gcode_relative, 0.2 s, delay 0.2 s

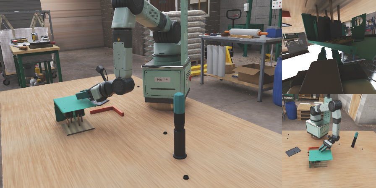R 315 341 149, 96 -11 -26, 10 99 -7, 22. Camera -294 1335 479, 30 -91 -29, -95 -30 -5

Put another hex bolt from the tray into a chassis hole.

G91 G1 X7.1 Y-18.6 Z25.1 A0.4 B4.3 C-2.9 S22.5
